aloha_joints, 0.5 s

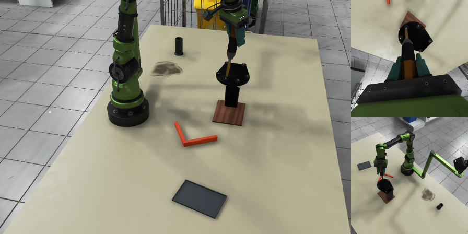R joints 14 5 18 83 -21 97 -70, 405 52 353, 19 19 -96, -68 73 1, 35. Camera 465 -1109 898, -19 77 -61, 97 23 -1
[0.253, 0.089, 0.309, 1.444, -0.358, 1.688, -1.223, 0.37]

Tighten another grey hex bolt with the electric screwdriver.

[0.257, 0.077, 0.305, 1.475, -0.343, 1.665, -1.224, 0.01]
